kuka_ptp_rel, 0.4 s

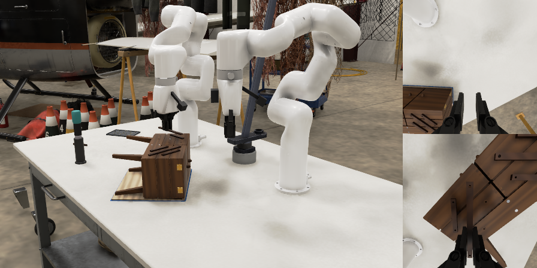R joints 24 -14 20 134 5 59 124, 340 -50 207, 0 0 -100, 99 11 0, 8. L joints 8 -34 -10 139 -5 75 -34, 368 355 280, 0 0 -100, 58 82 0, 20. Camera 1191 1366 635, -56 -78 -27, -81 58 -2

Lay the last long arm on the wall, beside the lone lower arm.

R: PTP_REL {A1 -0.02, A2 0.08, A3 -0.02, A4 0.11, A5 -0.02, A6 -0.19, A7 -0.03}
R: GRIP(0.0)
L: GRIP(19.5)
